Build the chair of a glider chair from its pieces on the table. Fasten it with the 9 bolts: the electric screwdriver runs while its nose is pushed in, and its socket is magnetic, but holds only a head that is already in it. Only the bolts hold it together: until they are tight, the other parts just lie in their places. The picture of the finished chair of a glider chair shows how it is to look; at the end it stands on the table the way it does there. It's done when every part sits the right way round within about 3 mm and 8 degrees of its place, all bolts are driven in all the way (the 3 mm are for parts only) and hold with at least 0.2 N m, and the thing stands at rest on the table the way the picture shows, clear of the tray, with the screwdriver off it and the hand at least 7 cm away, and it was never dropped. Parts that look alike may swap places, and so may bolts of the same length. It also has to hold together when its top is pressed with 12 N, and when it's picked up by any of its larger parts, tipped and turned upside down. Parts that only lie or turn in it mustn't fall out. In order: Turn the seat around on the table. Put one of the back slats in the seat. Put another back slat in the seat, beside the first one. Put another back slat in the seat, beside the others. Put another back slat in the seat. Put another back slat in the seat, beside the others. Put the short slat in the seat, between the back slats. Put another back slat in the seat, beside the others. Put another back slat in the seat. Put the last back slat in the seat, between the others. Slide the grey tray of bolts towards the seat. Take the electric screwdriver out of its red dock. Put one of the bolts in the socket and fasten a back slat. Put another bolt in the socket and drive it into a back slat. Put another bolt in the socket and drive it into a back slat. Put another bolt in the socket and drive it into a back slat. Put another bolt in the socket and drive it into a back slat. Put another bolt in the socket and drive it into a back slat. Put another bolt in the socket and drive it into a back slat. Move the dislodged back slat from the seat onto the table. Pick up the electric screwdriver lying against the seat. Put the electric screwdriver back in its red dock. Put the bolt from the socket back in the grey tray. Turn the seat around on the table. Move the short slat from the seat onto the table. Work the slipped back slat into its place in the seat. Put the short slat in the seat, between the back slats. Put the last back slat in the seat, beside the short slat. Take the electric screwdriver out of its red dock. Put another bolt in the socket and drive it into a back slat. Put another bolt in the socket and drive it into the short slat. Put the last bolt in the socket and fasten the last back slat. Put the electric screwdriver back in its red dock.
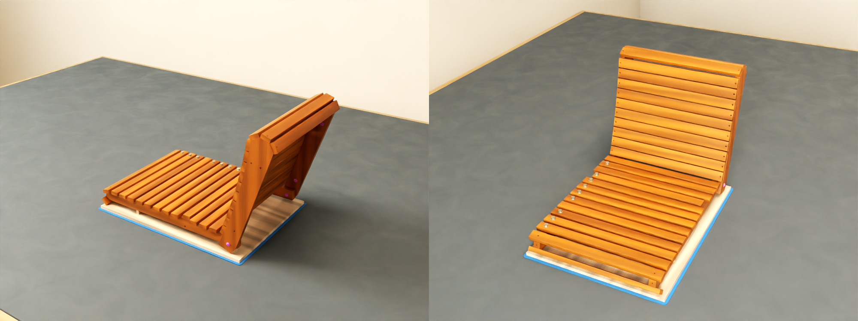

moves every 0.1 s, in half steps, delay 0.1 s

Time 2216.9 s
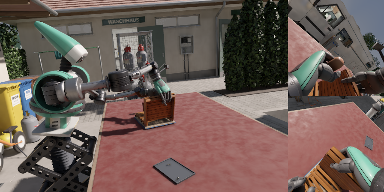C513 R529579545500594535553530421001t523542625i520566623m504550625r488554620l472603603e471532476 L529572570537500407407500463016t515468624i521437626m504437625r487437621l472435609e408584628

R499506497496500499500t499546471 L505500508499500502500
R501504496 L504500512
R501504496r500499500 L502500516
R501506498494502498500m501485492 L502500516
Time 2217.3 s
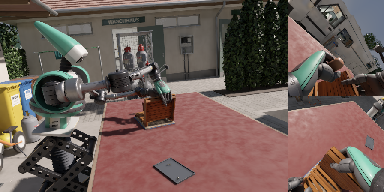C513 R529580545499593537554531422003t524542625i520568623m504551626r488552619l472603603e471533475 L530571571537500407407499463016t515469624i521437626m504437625r487437621l472435609e409584628

Rm501485493 L501500513
Rr500501501 L501500510
Rr500502501 L498498511
L498500511
